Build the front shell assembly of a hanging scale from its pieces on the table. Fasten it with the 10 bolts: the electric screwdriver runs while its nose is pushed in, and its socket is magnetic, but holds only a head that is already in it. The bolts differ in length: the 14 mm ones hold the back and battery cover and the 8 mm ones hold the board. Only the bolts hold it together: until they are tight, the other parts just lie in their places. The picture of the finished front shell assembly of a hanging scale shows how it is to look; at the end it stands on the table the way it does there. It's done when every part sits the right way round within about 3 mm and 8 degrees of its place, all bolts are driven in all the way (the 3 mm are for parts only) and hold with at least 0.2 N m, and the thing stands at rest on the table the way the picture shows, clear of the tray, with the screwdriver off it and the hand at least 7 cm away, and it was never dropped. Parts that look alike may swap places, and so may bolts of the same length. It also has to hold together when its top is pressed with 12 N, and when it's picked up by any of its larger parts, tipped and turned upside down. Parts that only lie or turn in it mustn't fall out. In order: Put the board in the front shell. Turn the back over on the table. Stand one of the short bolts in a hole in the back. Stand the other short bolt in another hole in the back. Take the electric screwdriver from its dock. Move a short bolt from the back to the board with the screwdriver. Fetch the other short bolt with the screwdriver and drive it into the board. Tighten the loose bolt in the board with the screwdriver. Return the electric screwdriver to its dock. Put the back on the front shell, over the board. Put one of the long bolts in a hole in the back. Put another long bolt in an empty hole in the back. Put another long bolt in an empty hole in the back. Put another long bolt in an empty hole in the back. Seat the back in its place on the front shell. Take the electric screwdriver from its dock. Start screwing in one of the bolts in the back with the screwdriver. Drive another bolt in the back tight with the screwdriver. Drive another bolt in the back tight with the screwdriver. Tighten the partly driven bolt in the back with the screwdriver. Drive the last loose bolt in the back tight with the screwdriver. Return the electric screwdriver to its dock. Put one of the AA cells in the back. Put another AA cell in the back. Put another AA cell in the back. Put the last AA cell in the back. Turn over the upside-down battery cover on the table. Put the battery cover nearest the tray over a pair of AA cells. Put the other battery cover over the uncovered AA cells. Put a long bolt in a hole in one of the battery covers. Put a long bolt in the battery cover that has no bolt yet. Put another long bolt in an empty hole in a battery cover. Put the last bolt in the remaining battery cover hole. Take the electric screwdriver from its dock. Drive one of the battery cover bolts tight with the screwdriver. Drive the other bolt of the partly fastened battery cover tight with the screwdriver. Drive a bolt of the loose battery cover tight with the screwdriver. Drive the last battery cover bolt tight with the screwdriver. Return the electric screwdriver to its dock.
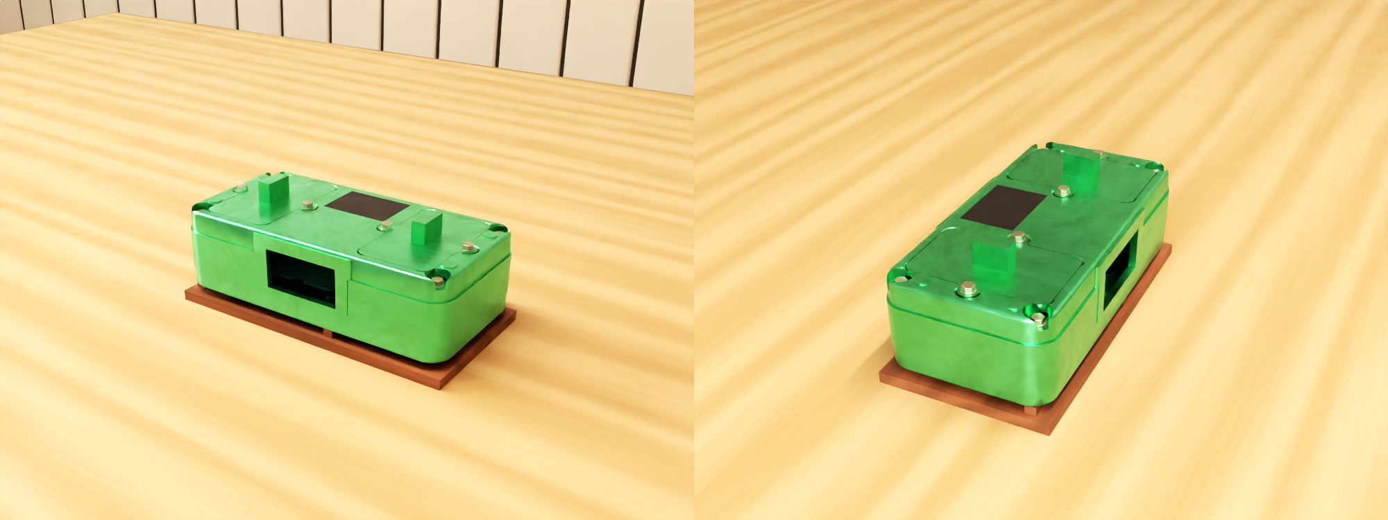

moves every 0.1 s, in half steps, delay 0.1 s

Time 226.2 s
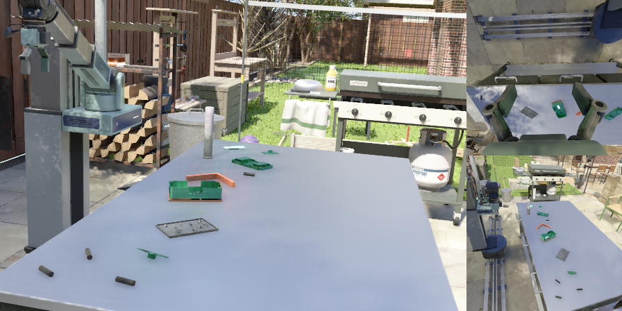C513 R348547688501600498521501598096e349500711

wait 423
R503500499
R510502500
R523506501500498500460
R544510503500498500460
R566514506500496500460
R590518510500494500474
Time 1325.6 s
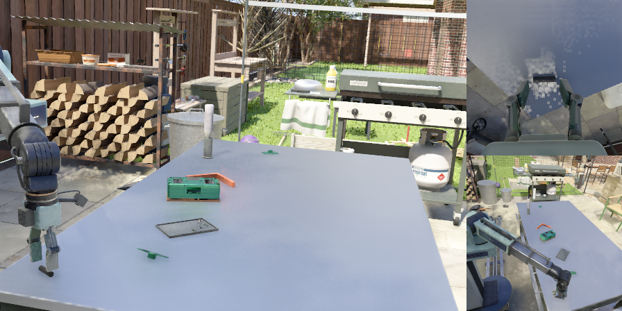C513 R405634534501600499575499434056e391572554

R500512500
R500506500
hold
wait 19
R500500500500500500483
hold
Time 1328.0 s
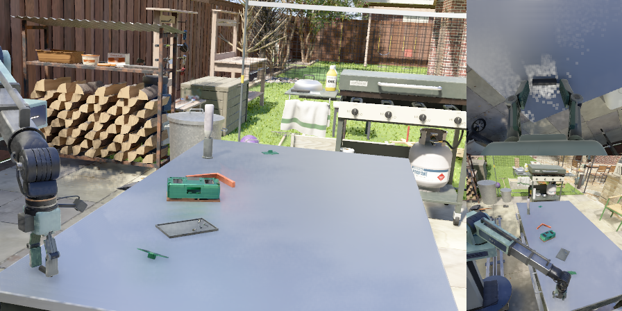C513 R405636534501600499575499434056e391574554

hold
hold
hold
hold
R500502500500500500495
hold
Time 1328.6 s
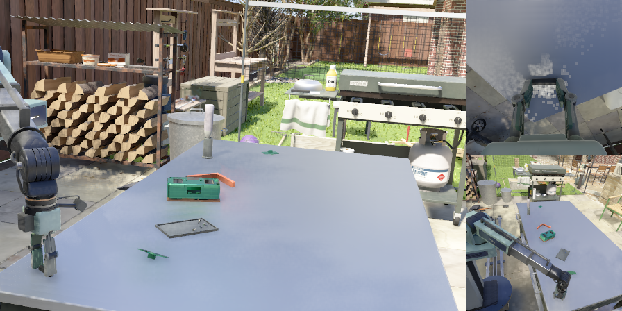C513 R405636534501600499575498434043e390574554

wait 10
R500494500
R500486500
R502472501
R503462507500496500500
R512458522500490500500
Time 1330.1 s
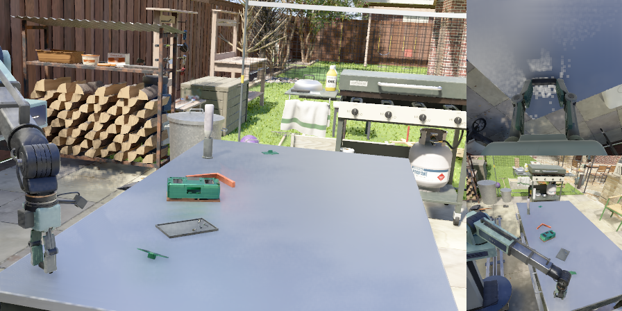C513 R405633534501600499575498434043e390572554

R524462540500480500500
R537466566500470500500
R547472587500462500500
R555474605500454500500
R561476614500450500500
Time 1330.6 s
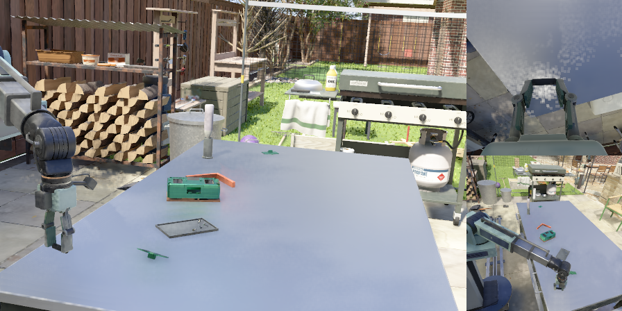C513 R411626546501600499586498449043e394565563

R565480619500446500500
R566482620502446501500
R565482621503444499500
R565482621503444499500
R567482622501444498500
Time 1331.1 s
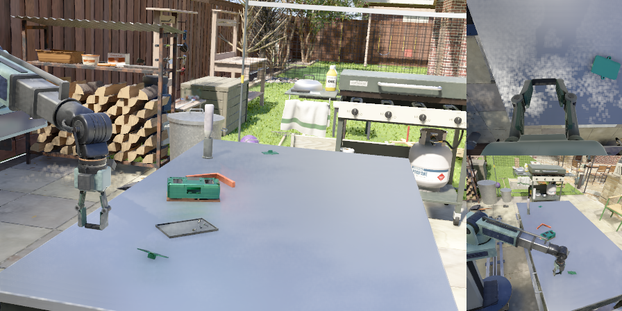C513 R424622571501600499599499485043e405561585

R567484622501446498500
R567484622500446500500
R566484624502446501500
R566484624502444501500
R565484621503444499500
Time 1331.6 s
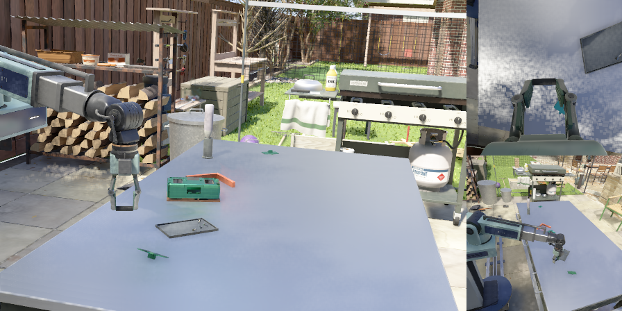C513 R438618598501600499597500525043e416558608

R564486620503446499500
R565486621501446498500
R564488623500446500500
R564488623500444500500
R565490621502444501500
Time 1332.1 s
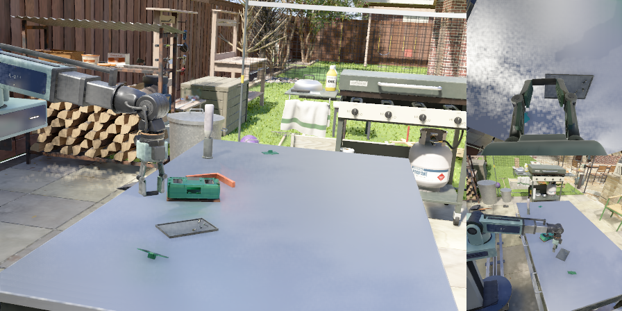C513 R451615624501600499579500561043e427555629

R565488621503444499500
R567488622503446499500
R566488624503446499500
R567490622500446500500
R565490621500444500500
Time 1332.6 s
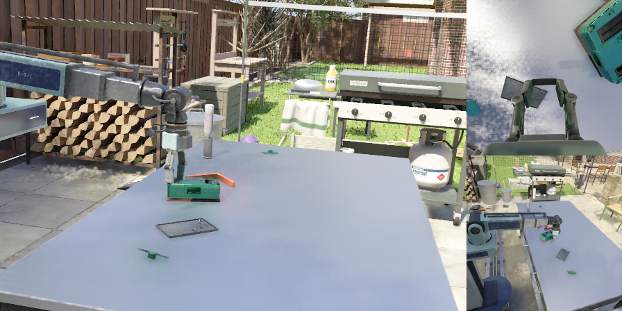C513 R465613650501600500549500587043e439553650

R565492621500444500500
R565492621502444501500
R563496617502448501500
R562500612502450501500
R552506598501456498500
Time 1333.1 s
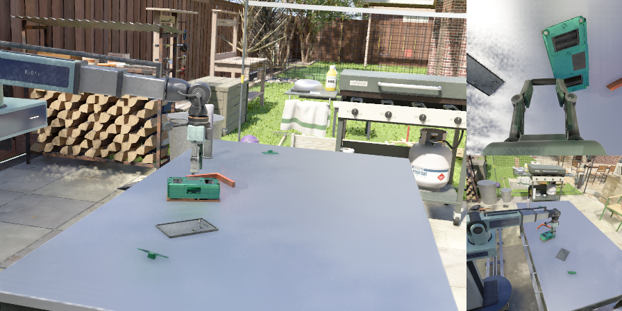C513 R478611675500600499511500599043e453552672

R544510581501464498500
R531518557501474498500
R520524538500484500500
R509528518500492500500
R503528507
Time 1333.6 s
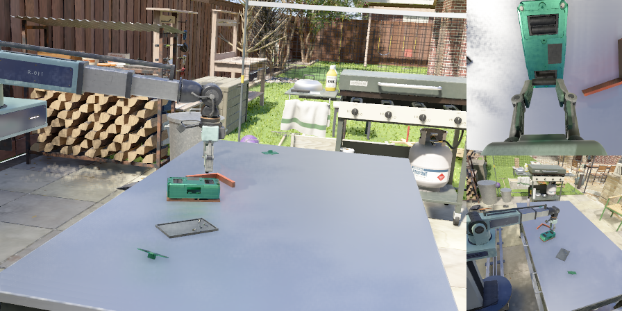C513 R486614689501600500489501599043e461555686

R500522500
R500514500
hold
hold
R500502500
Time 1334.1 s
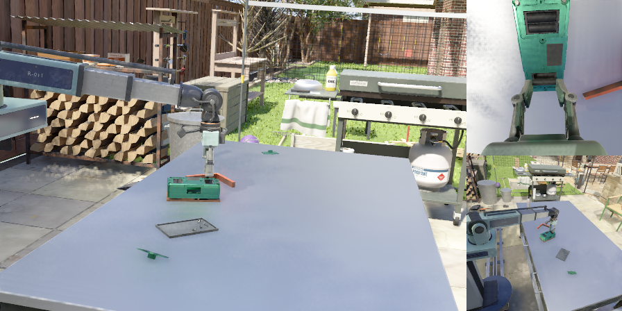C513 R486618690501600500488500599043e462558687

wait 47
R500502500
R500508500502500501500
R500516500
R502520501
R502520501
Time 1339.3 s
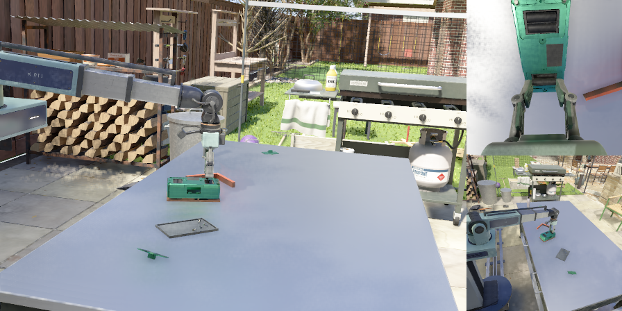C513 R486619690501600500488500599043e462559687

R502518501
R500514500
hold
hold
R499500497
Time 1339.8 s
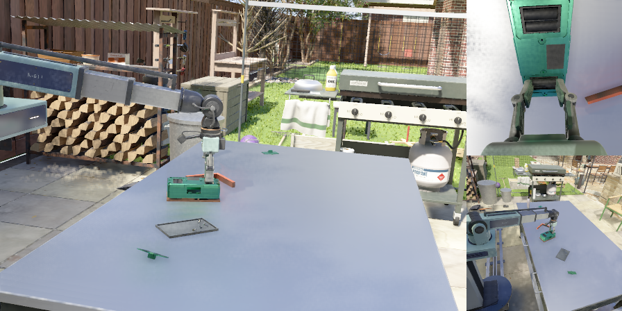C513 R486623690500600500488500599043e462562687

hold
R501502498
hold
R500506500
R500506500
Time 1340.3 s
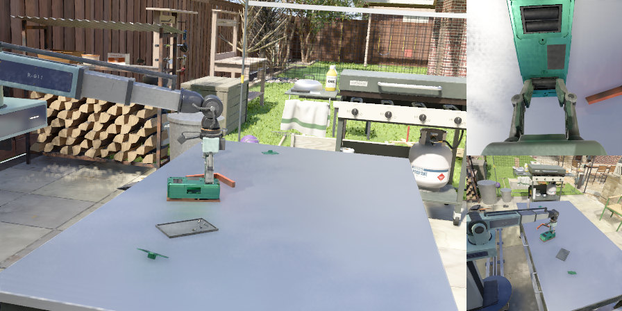C513 R486623690500600500488500599043e462563686

R500506500
hold
hold
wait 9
R500502500500500500514
R500500500500500500505
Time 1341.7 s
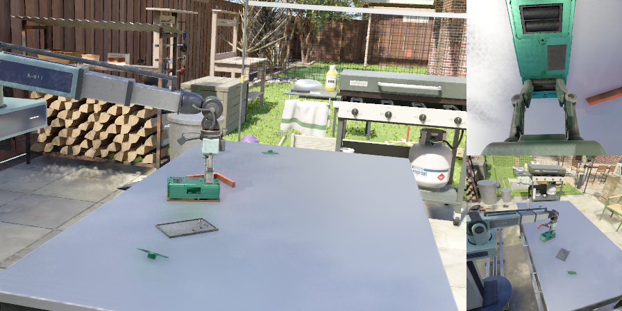C513 R486624690500600500488500599043e462563686

hold
R500500500
hold
hold
hold
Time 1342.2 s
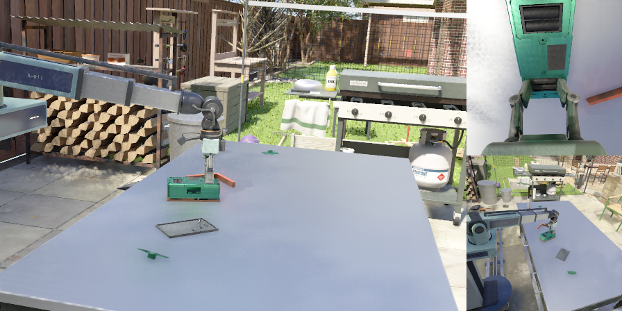C513 R486624690500600500488500599048e462563686

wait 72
R500494500
R500486500
R499474497
R499462494500498500536
R497460483501496498500
R491466467501492496500
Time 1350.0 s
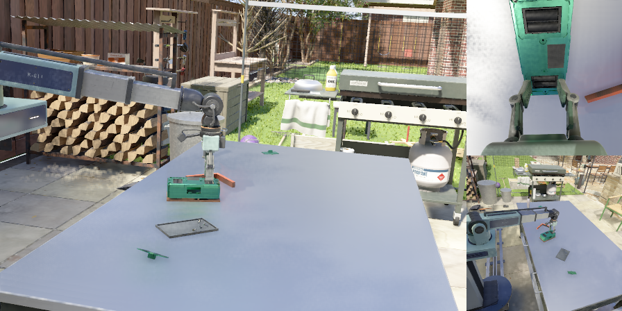C513 R486620689500600500488500599048e462560686

R486476442502488494500
R482486416502484489500
R480492394503480488500
R474500378503476485500
R471504372503474485500
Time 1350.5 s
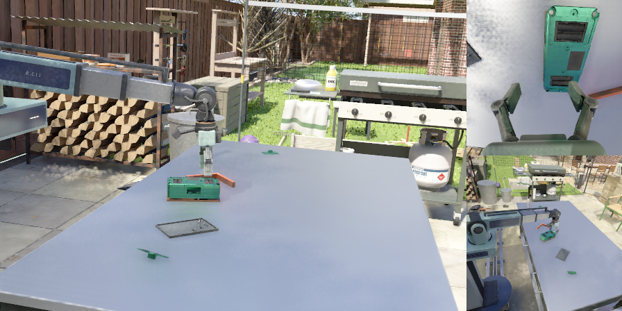C513 R484615676506600502479499598084e457556674

R469508368503472485500
R469508368504474483500
R468510365506474485500
R468510365506474485500
R470512366506472485500
